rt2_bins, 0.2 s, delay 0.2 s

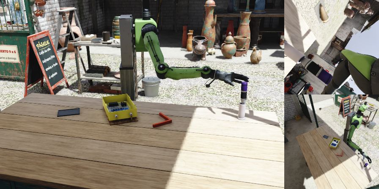R 609 -613 980, 50 -86 -9, 86 51 -9, 96, tips 15 -13 123, 21 102 125, 4 106 125, -12 107 122. Base. Camera 37 -2309 1590, -2 93 -37, 100 0 -3

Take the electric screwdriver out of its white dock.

0 128 128 120 128 128 128 0 128 128 128 128 128 128 128 128 128 128 128 128 128 128 128
